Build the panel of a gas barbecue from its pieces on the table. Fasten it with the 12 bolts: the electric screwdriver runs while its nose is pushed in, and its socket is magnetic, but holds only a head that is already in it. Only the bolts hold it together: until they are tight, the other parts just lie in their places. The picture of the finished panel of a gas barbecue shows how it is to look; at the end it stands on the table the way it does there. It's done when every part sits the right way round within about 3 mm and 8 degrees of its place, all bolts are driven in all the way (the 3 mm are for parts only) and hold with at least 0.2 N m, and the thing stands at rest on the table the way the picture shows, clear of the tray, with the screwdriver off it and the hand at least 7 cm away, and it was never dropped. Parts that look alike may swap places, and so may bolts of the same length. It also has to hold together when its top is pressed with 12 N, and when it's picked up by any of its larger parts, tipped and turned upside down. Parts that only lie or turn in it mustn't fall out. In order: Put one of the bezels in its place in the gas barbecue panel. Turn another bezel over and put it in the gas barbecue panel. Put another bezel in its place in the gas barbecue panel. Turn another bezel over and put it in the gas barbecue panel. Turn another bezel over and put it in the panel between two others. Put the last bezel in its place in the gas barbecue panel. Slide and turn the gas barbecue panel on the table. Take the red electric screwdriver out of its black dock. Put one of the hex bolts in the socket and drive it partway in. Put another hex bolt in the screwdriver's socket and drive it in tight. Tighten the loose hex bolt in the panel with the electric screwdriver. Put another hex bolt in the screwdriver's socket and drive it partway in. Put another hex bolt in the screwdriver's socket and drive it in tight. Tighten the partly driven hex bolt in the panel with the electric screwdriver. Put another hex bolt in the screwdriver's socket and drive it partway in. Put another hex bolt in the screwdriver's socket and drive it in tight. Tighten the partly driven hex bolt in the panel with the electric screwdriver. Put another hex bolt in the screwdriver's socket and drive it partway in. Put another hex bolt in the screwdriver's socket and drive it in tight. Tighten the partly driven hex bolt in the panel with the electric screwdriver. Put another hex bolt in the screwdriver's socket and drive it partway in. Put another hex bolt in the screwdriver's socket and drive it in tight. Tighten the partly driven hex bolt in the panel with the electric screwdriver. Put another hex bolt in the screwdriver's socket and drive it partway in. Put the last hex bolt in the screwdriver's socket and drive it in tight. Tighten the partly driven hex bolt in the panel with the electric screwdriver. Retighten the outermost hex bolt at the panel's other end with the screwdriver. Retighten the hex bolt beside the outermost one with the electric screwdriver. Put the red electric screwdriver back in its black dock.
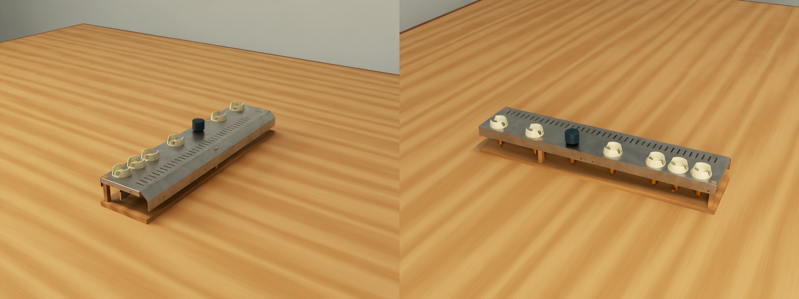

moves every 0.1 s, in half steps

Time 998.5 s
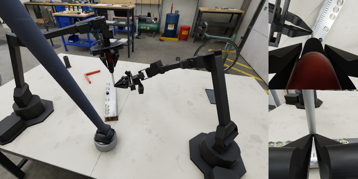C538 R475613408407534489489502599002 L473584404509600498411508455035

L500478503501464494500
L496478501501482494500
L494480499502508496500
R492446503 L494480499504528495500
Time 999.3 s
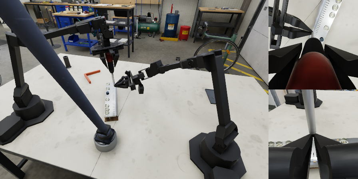C538 R475613408407534489489502599002 L473584404509600499407508464035

L499482498496476495500
L499482498495452496500
L499482498493440497500
L499482498495456496500
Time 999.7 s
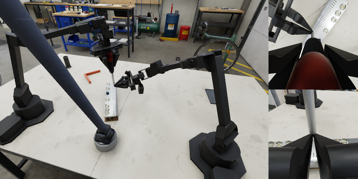C538 R475613408407534489489502599001 L473583404509600498419507442035

L499482498499482496500
R495440506 L499482498501502494500
hold
R495446506 L499480498
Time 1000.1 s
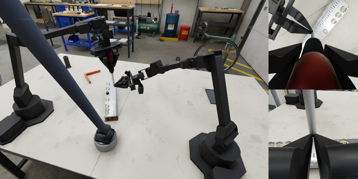C538 R475613407407534489489502599001 L473583404509600498421506440035

R496452505507502507500 L499476498
R496454505 L499474498501500492500
hold
hold
hold
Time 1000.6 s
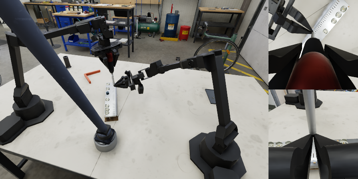C538 R475613408407534489489501599001 L473583404509600498420506440035

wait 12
R497456502
hold
hold
hold
hold
hold
hold
hold
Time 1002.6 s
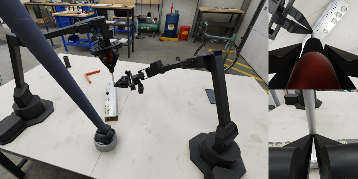C538 R475613408406534489489501599001 L473583404509600498421507440035

hold
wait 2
R497456502505500506514
R497456502505500506508
hold
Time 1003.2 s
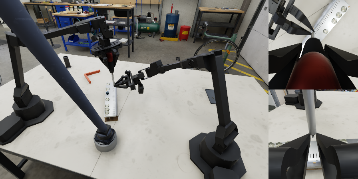C538 R475613408406534489489502599008 L473583404510600498421507440035

R497456502507500507500
hold
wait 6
R497464502506500505500 L499476496
R498480501502500503500 L500478497501500494500
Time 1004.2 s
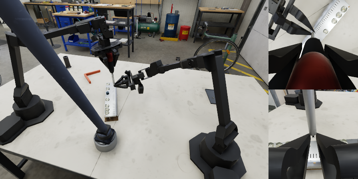C538 R475612408406534489489502599008 L473583404510600498421507440035

R498492501
R498498501500502503500 L502476499
R498500504501502502500 L500470497
R495504506500502497500 L496458495501502492500
R487506512503500490500 L491458491502506489500
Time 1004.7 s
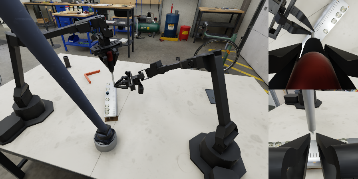C538 R475614408406534490490502599008 L472582404510600498421507440035

R480512520505498479500 L486470488501516492500
R471516528508498470500 L479482481501528492500
R467526536511498460500 L471496474503540493500
R465532540513498456500 L468508469503550493500
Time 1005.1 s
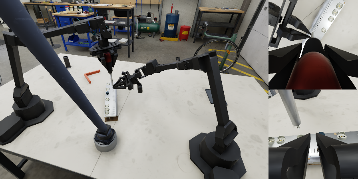C538 R472619411413548489490504599008 L470584403509600497414506450035

R465536540513496456500 L465520466504556495500
R470536537513496463500 L465528466504556495500
R478532528511496475500 L471530469503550493500
R484526519509498486500 L479526474503540493500
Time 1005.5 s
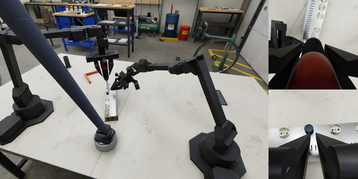C538 R468627416426567490490503599008 L465593398506600495402504479035

R489516513 L487518482501526492500
R491506509504500499500 L492508489501516492500
R493496507 L495498494
R493490507 L496488495
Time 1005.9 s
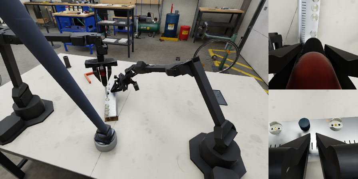C538 R467631417429569491490503599008 L463600396504600495400504491035

hold
hold
hold
hold
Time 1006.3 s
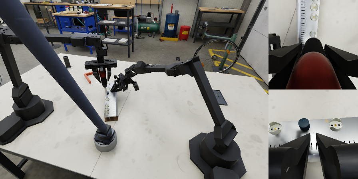C538 R467631417429569491490503599009 L463601396504600495400504491035

hold
hold
hold
hold
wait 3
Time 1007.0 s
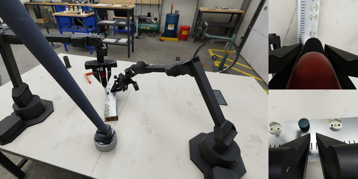C538 R467631417429569491489503599008 L463601396504600495400504491035

hold
hold
hold
hold
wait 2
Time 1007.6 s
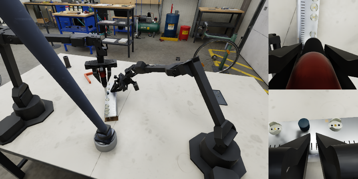C538 R467631417429569491489503599008 L463601396504600495400504491035

hold
hold
hold
hold
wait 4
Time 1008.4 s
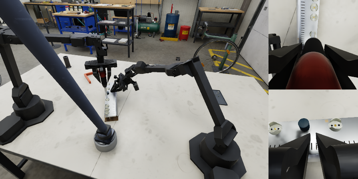C538 R467631417429569491489503599008 L463601396504600495400504491035

hold
hold
hold
L502476499501500492500
L502486503
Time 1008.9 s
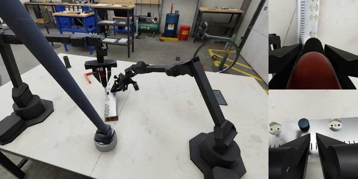C538 R467631417429569491490503599008 L463601396504600495400504491035

L501492504500498493500
L501492504
hold
hold
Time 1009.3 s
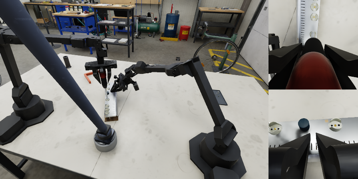C538 R467631417429569491490503599008 L463602397505600494401504490035

hold
hold
hold
hold
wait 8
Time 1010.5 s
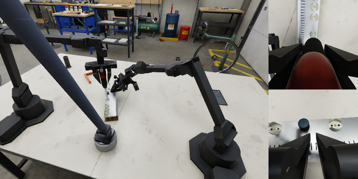C538 R467631417429569491490502599008 L463602397505600494401504490035

hold
hold
hold
hold
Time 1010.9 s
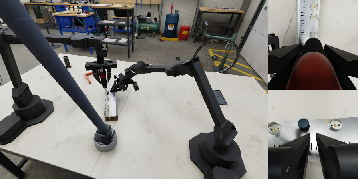C538 R467631417429569491490502599008 L463602397505600494401504490035

hold
hold
hold
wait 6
L501484502
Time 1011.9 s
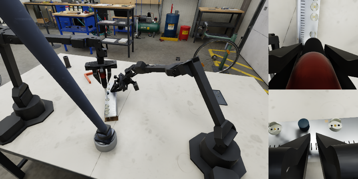C538 R467631417429569491490502599008 L463602397505600494401504490035

L503490500
L503494500
hold
hold
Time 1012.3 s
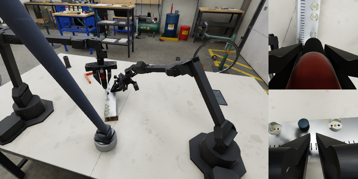C538 R467631417429569491490502599008 L463604397505600495401505490035

hold
hold
hold
hold
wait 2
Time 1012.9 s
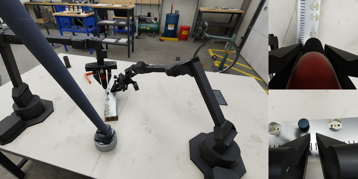C538 R467631417428569491490502599008 L463604397505600495401505490035

hold
hold
hold
hold
hold
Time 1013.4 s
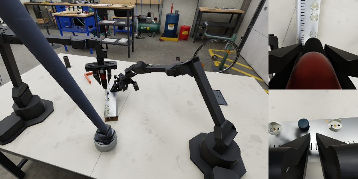C538 R467631417428569491490502599008 L463604397505600495401505490035

hold
hold
hold
hold
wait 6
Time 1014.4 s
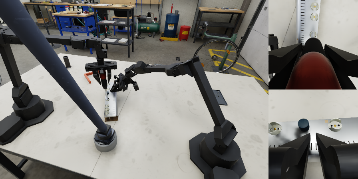C538 R467631417428569491490502599008 L463604397505600494401505490035

hold
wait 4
L503486498
L502490496
L504492495
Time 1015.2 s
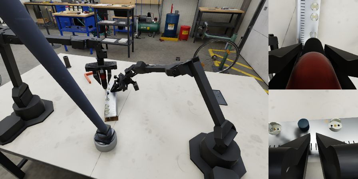C538 R467631417428569491490502599008 L463604397505600495401505490035

hold
hold
hold
hold
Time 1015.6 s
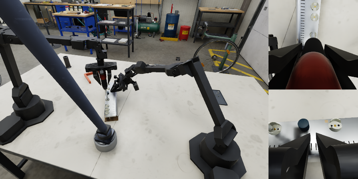C538 R467631417428569491490502599008 L463605397506600495401505490035

hold
hold
hold
hold
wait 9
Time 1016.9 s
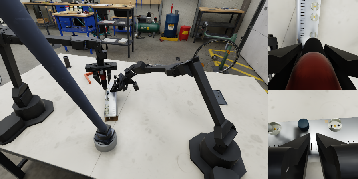C538 R467631417428569491490502599008 L463605397506600495401505490035

hold
hold
hold
hold
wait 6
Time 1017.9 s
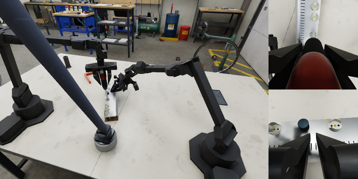C538 R467631417428569491490502599008 L463605397506600495401505490035

hold
R500498503503500500500 L503490498500500497500
R503508500502498499500 L503496500
R504516499500498497500 L500506500500500500500
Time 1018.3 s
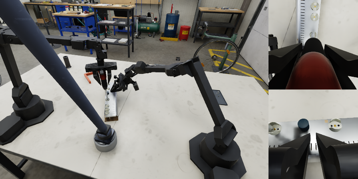C538 R467631417428569491489502599009 L463605397506600495401505490035

R508526497499498496500 L497514500499500506500
R508530497498498494500 L496518498
hold
hold
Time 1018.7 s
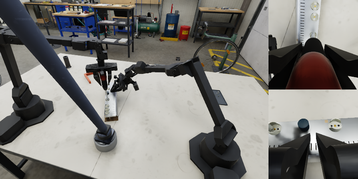C538 R467631417428569491489502599009 L463606397505600495401504490035

hold
hold
L496504498500500503500
L502480499501500494500
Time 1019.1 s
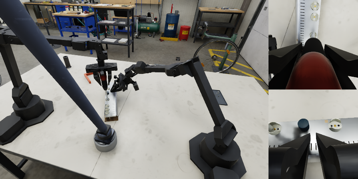C538 R467631417428569491489502599009 L463606397505600495401504490035

L504460499503500490500
L506450501502500489500
L506446501
L506438501
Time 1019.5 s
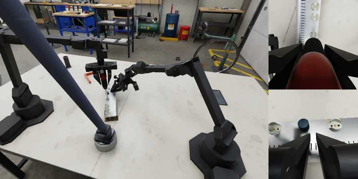C538 R467631417428569491489502599009 L463604397505600495401505490035

L504434499
L504434499
L504438499
hold
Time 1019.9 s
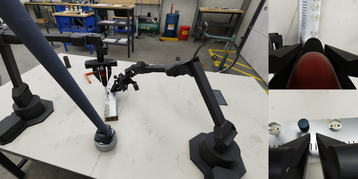C538 R467631417428569491489502599009 L464599397505600495401505490035

hold
hold
hold
hold
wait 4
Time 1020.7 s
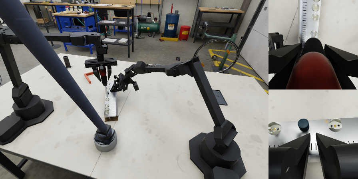C538 R467631417428569491489502599009 L464599397505600495401505490035

hold
hold
hold
hold
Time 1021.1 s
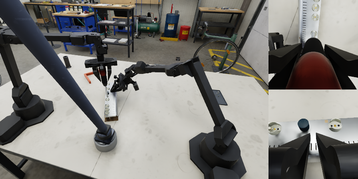C538 R467631417428569491489502599009 L464599397505600495401505490035

hold
hold
hold
hold
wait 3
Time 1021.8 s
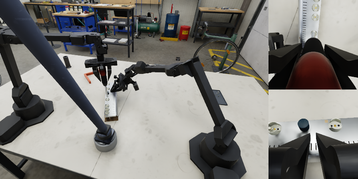C538 R467631417428569491489502599009 L464599397505600495401505490035

hold
hold
hold
hold
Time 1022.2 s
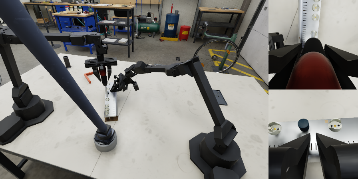C538 R467631417428569491489502599009 L464599397505600495401505490035

hold
hold
hold
hold
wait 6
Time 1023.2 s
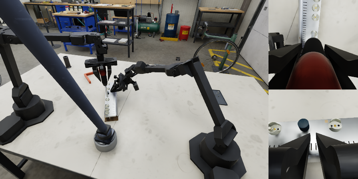C538 R467631417428569491489502599009 L464599397506600495401505490035

hold
hold
hold
hold
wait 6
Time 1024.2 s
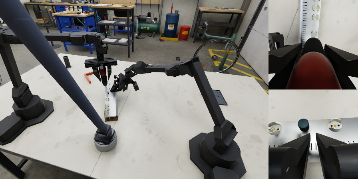C538 R467631417428569491489502599009 L464599397506600495401505490035

hold
hold
hold
hold
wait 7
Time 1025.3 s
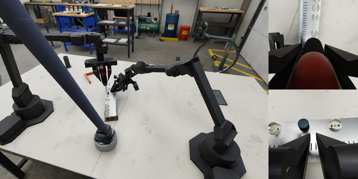C538 R467631417428569491489502599009 L464598397506600495401505490035

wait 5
R508526497
R501494502502500499500
R496452508506500505500
R494434509507500507500
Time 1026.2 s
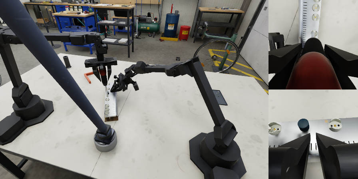C538 R467631417428569491489503599008 L464598397506600495401505490035

R494424509
R504418509509502506500
R517416507508504504500
R536418506508506501500
